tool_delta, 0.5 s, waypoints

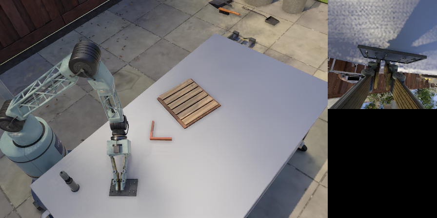R -377 1370 595, 2 42 -91, 100 0 2, 12. Base. Camera 1404, -8 78 62, 99 10 0

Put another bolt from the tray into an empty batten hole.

R505501504 B500500500
